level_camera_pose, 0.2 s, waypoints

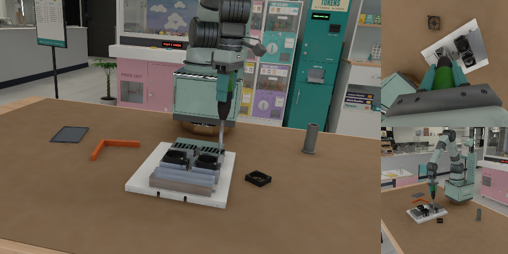R 109 191 828, 0 100 0, -52 0 -85, 37. Camera 428, 2 33 94, 100 -7 0
R527548457500600500448500415037

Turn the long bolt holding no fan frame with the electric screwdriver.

R527549457500600500448500415000
